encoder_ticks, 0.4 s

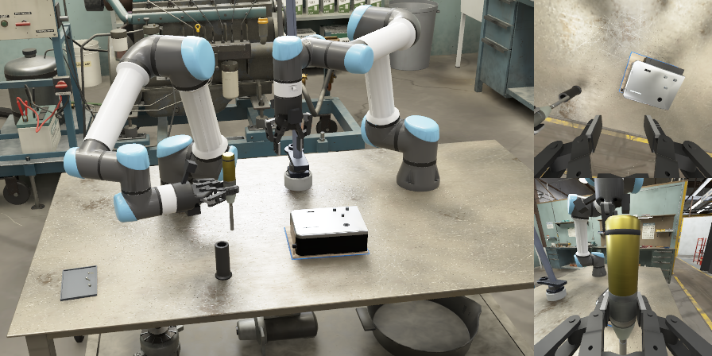R joints -25 23 96 30 41 1, 513 -282 261, -27 96 -1, 96 27 0, 33. L joints 43 18 71 89 90 58, 427 -101 333, 1 0 -100, -26 97 0, 58. Camera 2127 -376 1045, -90 11 -43, 14 99 -3
1765,2308,3145,2389,2509,2057,33,2535,2251,2860,3066,3074,2706,58

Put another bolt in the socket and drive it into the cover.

1854,2294,3191,2421,2552,2058,23,2576,2372,2600,2927,3072,2510,58
